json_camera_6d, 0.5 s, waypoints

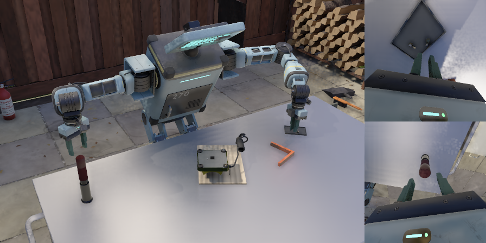R -409 106 1577, 1 85 52, -60 42 -68, 56. L 587 36 2118, -5 90 43, 39 42 -82, 18. Base. Camera 1170, 0 -86 -52
{"right": {"position": [-0.409, 0.106, 1.577], "rotation": [0.801, 0.304, -0.516, -0.599, 0.422, -0.681], "gripper": 0.056}, "left": {"position": [0.587, 0.036, 2.118], "rotation": [0.921, -0.125, 0.369, 0.386, 0.418, -0.822], "gripper": 0.018}, "base": [0.000, 0.000, 0.000]}

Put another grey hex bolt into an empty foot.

{"right": {"position": [-0.409, 0.106, 1.577], "rotation": [0.800, 0.304, -0.516, -0.599, 0.421, -0.681], "gripper": 0.056}, "left": {"position": [0.622, 0.035, 2.136], "rotation": [0.918, -0.129, 0.375, 0.393, 0.416, -0.820], "gripper": 0.018}, "base": [0.000, 0.000, 0.000]}
